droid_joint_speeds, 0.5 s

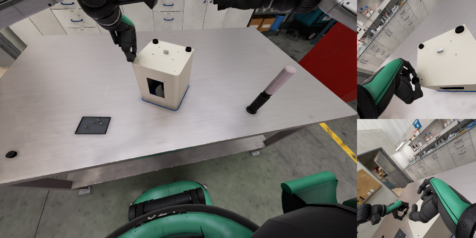R joints 99 78 -75 105 145 -32 25, 563 -184 360, 0 97 -26, 100 2 8, 20, tips 17 22 107, 17 71 108, 7 44 74, -10 40 66, -21 39 59. L joints 101 32 -76 100 60 -84 57, 580 34 204, 0 1 -100, -99 16 1, 10, tips 17 -29 107, 18 -63 108, 6 -45 65, -10 -42 58, -22 -41 53. Torso joints 173. Base. Camera 169 -18 441, 51 -15 -85, -21 -98 5

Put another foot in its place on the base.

[0.00, 0.00, 0.00, 0.00, 0.01, 0.00, -0.01, 0.79, 0.000, 0.000, 0.000, 0.000, 0.000, 0.000, 0.000, 0.000, 0.000, 0.000, 0.000, 0.000, 0.000, 0.000, 0.000, -0.02, -0.04, -0.01, -0.03, -0.03, 0.04, 0.00, 1.00, 0.000, 0.000, 0.000, 0.000, 0.000, 0.000, 0.000, 0.000, 0.000, 0.000, 0.000, 0.000, 0.000, 0.000, 0.000, 0.000, 0.000, 0.000, 0.000]
